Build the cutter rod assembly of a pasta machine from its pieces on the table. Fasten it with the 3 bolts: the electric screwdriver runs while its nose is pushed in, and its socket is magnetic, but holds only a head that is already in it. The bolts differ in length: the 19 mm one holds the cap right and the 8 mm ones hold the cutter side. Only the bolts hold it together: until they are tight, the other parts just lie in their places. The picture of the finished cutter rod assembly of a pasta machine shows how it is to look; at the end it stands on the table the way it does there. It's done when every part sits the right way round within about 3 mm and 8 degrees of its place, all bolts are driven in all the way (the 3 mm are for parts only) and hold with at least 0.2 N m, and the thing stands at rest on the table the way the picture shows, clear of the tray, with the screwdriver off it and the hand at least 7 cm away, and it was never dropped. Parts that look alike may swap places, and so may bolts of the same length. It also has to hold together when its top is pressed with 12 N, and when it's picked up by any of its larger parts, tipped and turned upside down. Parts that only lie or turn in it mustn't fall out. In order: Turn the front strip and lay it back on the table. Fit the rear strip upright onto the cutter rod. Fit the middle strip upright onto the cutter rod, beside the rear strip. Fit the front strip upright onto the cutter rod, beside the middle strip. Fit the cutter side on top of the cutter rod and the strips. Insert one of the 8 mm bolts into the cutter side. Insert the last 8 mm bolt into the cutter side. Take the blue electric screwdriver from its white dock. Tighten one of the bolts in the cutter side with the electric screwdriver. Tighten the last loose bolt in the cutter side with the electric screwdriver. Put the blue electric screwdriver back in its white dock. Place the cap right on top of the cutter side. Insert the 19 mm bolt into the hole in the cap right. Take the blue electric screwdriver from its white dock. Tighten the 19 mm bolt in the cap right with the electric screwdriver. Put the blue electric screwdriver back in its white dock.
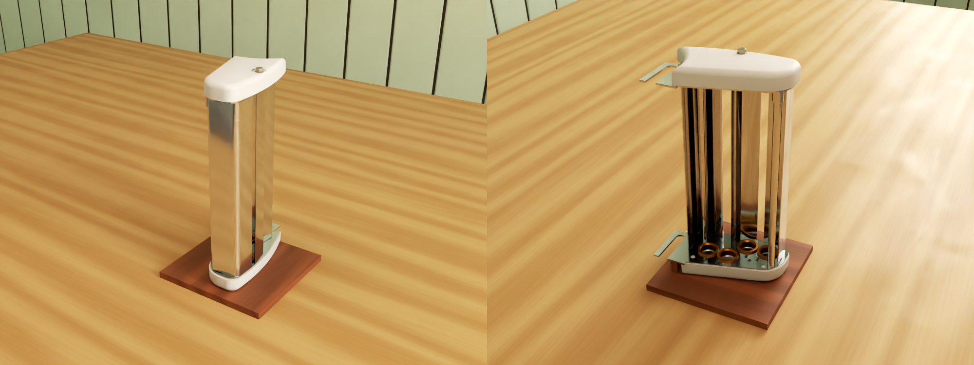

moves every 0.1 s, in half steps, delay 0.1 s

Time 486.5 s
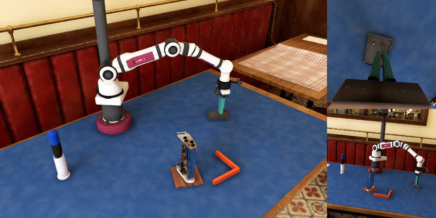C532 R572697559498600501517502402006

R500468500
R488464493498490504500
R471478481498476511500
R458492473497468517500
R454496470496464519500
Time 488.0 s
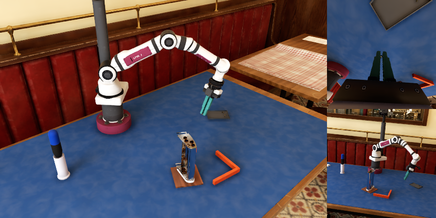C532 R546688540467593487577519438006

R459490470504466521500
R460488469504466521500
R462488468505466523500
R463488469505466523500
R463488469505468523500
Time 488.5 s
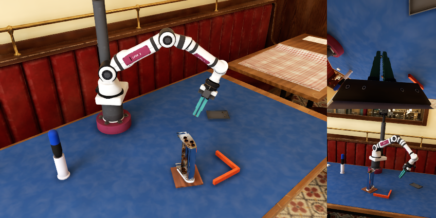C532 R537685533457588480586534462006

R465486468505468523500
R465486468508468523500
R467484469508466523500
R469482468507468522500
R469482468505468523500
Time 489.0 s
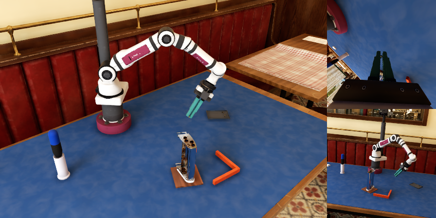C532 R528681524447580471584554494006

R468482466506468524500
R470482465506468524500
R474480464508468523500
R477480465506468524500
R479478464506468524500
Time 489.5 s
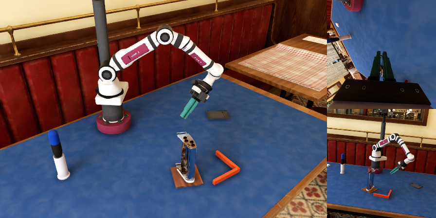C532 R521676515442571460570569520006

R480478463506470524500
R482478462506470524500
R484478460506468524500
R485478459505468523500
R487478458505470523500
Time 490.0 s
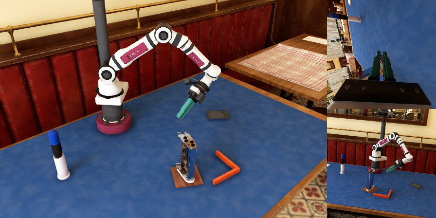C532 R517671505441561448545579542006

R490478459505470526500
R493476459505468526500
R494478461505468526500
R495478460505470526500
R497478459505470526500
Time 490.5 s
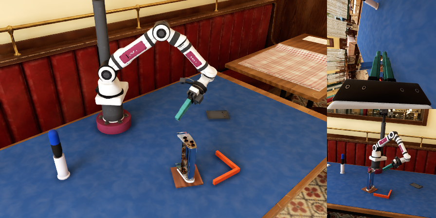C532 R515665495444552435514583554006

R500476460505470526500
R501478461505470526500
R501480461505472526500
R504480462503472527500
R505480461503472527500
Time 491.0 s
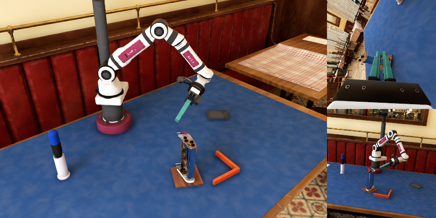C532 R515660485452544424480579558006

R505480461504470528500
R504482462504472528500
R506482465504472528500
R510482467504472528500
R510484467504472528500
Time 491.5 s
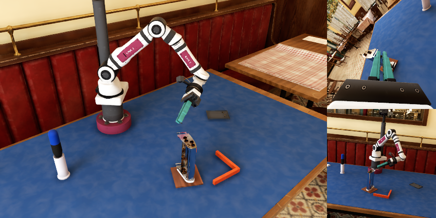C532 R516655475462536415447567552006

R508484468504474528500
R511484469503474529500
R512486471503474529500
R512488471503474529500
R511488473503474529500
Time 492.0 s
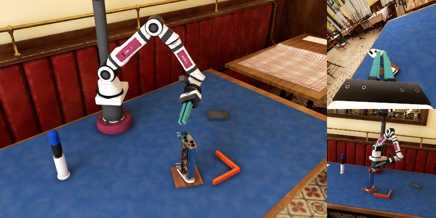C532 R519652467474531408421548539006

R511490476503474529500
R510492475503474529500
R508494476504476531500
R508494480504476531500
R510496482503476529500
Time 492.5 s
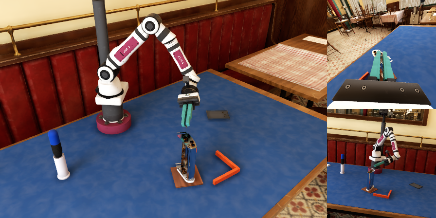C532 R521650461487529405405523520006

R510498482501476531500
R506502484501476531500
R507508486503476529500
R505518489503482522500
R502528496
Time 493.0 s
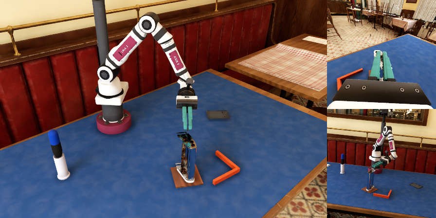C532 R523650457500528404400497499006

R500524500
R498512501500500500500
hold
hold
hold
hold
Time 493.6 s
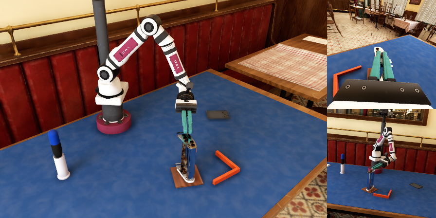C532 R522654457501529404400494497006

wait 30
R502502499
R502504499
R503506498
hold
hold
hold
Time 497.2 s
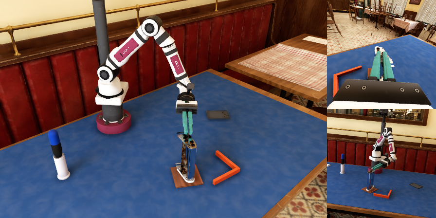C532 R523655457501529404400494497006

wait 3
R500502500
hold
hold
R498502501
hold
hold
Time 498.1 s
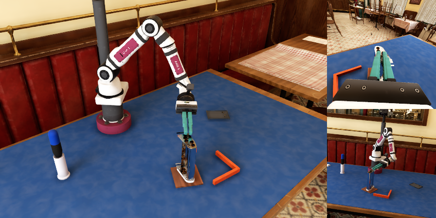C532 R523656457501529404400494497006

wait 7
R500502500
hold
hold
hold
R500502500
hold
R500502500
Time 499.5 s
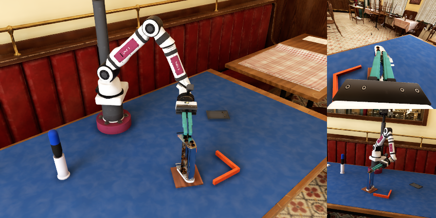C532 R523656457501529404400494497006

R500502500
hold
R500502500
R500504500
hold
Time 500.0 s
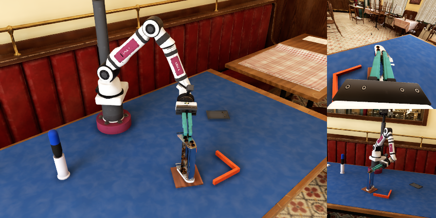C532 R523657457501529404400494497006

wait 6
R500502500
hold
R500504500
hold
hold
R502502499
hold
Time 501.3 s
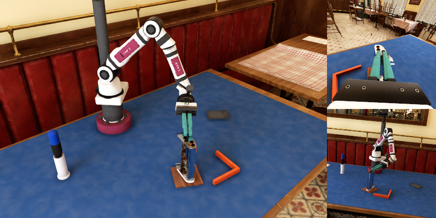C532 R523657457501528404400494498006

hold
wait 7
R499504498
hold
R498502501
hold
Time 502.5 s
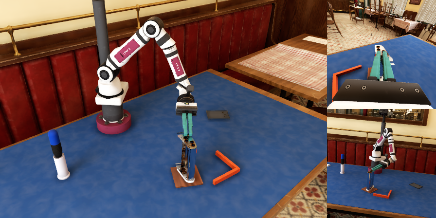C532 R523657457501528404400494497006

R500504500
hold
hold
R500502500
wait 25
R498500501
hold
hold
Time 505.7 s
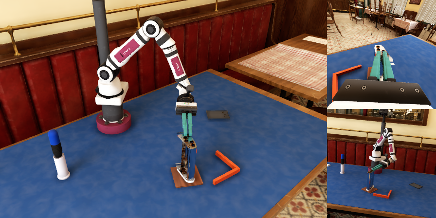C532 R523657457501529404400494497006

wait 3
R500500500501500502500
hold
R499500498501500504500
hold
hold
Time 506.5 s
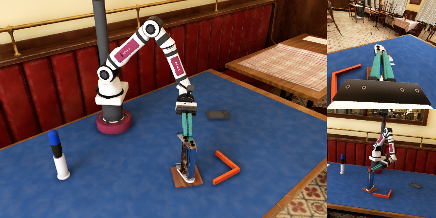C532 R523657457500529404400492497006

hold
hold
hold
R500502500
hold
R500504500
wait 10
R500504500503500501515
R500504500503500501508
hold
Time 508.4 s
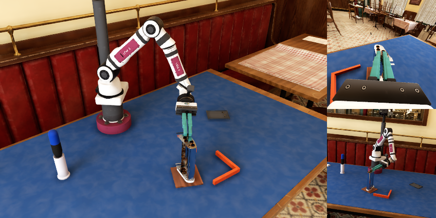C532 R523657457500529404400492497012

hold
hold
hold
hold
hold
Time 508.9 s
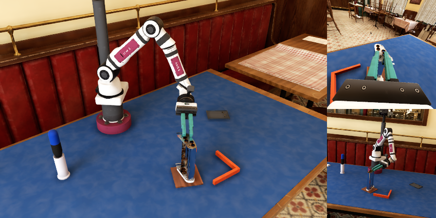C532 R523658457500530405400492497014

hold
hold
hold
R501494502
R501486502
R502482503
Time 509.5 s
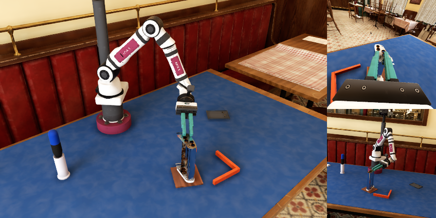C532 R523657457500530405400492497014

R502484503
R501488502
hold
hold
hold
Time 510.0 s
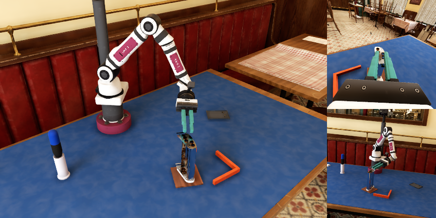C532 R523654457500530405400492497014

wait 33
R501498502
R499484510
R502474521501502497500
R511492543507508493500
R525518560516514485496
R531538573521518481500
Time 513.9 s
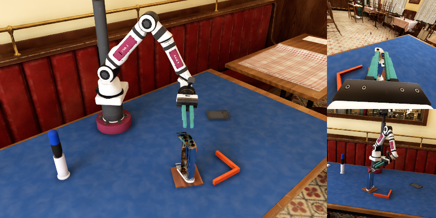C532 R524651462499531405400494499014

R533544576523520480500
R534544578525522479500
R539544577526522478500
R539542577526522478500
R540540579526522481500
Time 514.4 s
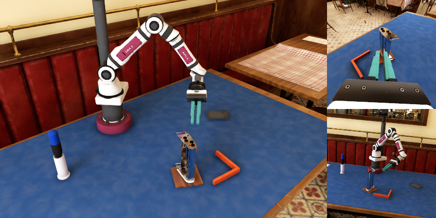C532 R533661482490550414402510518010

R541536581527520482500
R542534582528520481500
R542532582528522481500
R540532583527522482500
R538530580527522482500
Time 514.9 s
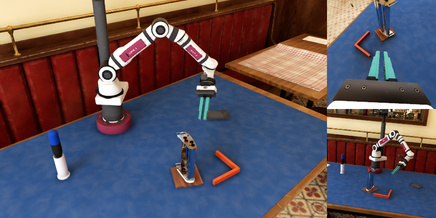C532 R543670503484570430410519539010

R537530578528522481500
R539532577530522483500
R542534578528522484500
R544536579527522482500
R544538579527522482500
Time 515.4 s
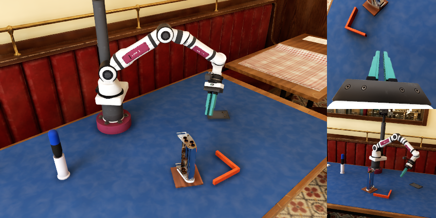C532 R554678523484586451423520561010

R547538579528524481500
R548536581528524481500
R548536581528522481500
R548534584527522482500
R549530582527524482500
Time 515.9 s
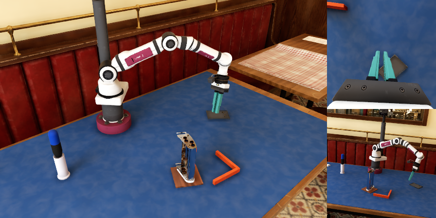C532 R566687544490596474440514579010

R548526581527524482500
R547524575527522482500
R541522566523518485500
R526528543515512490500
R512530518
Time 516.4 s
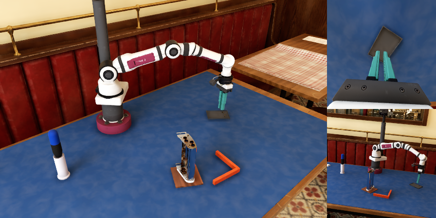C532 R577693564500600496458503590010

R505522504503502498500
hold
hold
hold
hold
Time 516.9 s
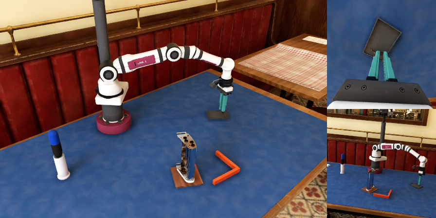C532 R579697566502600500460501592010

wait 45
R500504500
R500514500500498500500
R500520500
R500516500
R500510500
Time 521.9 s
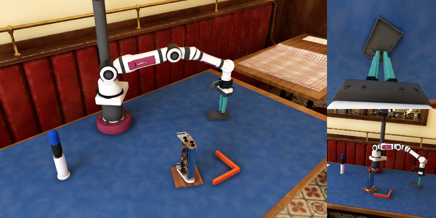C532 R579700566502600500459501591010

R500510500
R500508500
R500504500
hold
hold
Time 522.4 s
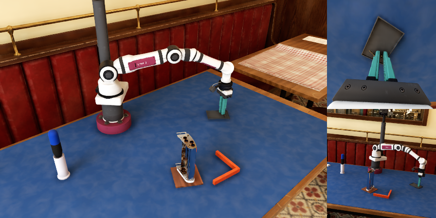C532 R579702566502600500459501591010

hold
hold
hold
R500502500
R500504500
R500504500
R500504500
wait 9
R500504500500500500490
hold
hold
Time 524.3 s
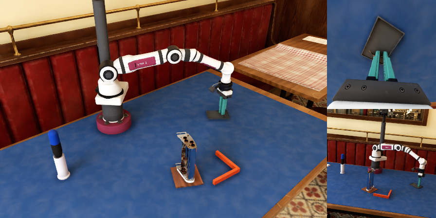C532 R579702566502600500459501591010

hold
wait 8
R500496500
R500484500
R496476498
R488474496
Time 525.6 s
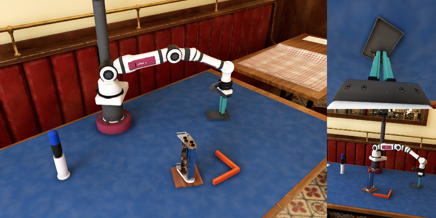C532 R579700566502600500459501591006

R487480494
hold
hold
hold
hold
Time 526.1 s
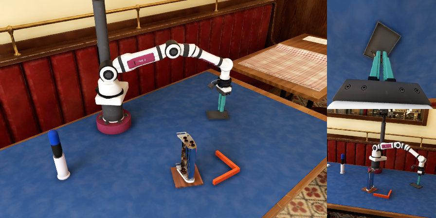C532 R577697565502600500459501591006

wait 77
R500490500
R500472500
R496460491504506502500
R489462472510518508500
R483470459515528512500
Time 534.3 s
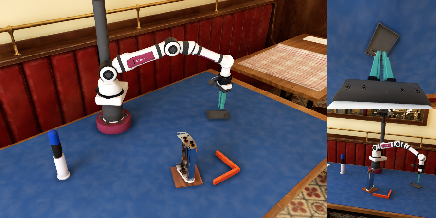C532 R576691564502600502462499593006

R478476452517532515500
R480478451517532515500
R480480451517532515500
R481480453517532515500
R482480454516532513500
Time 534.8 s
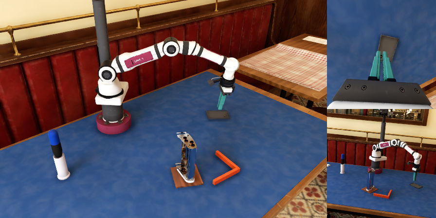C532 R571685551492598518490482598006

R482480454518532512500
R481480453518532512500
R481478453519532514500
R479478454519532514500
R478478452518532512500
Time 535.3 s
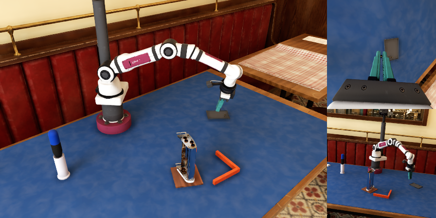C532 R566680539490593536521467592006

R480476451518530512500
R479476449518530512500
R478476448518532512500
R479476447518532512500
R480478448519532511500
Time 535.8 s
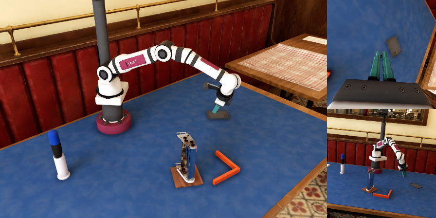C532 R560674526494585553550457575006

R480480448519530511500
R479478449519530514500
R479476449519532514500
R479476449518532512500
R479476449518532512500
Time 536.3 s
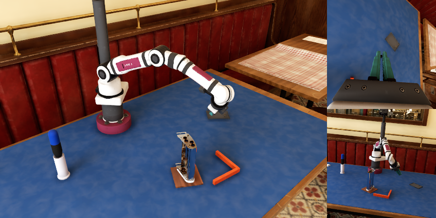C532 R555668513503574567573452550006

R480476451518530512500
R482478450519530511500
R482478450519532511500
R483480449518532512500
R482480447518532512500
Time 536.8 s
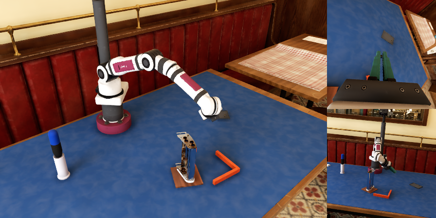C532 R549662500516563576587455519006

R484480446518532512500
R483480444519532511500
R484480446519530511500
R482482447519532511500
R481484446518532510500
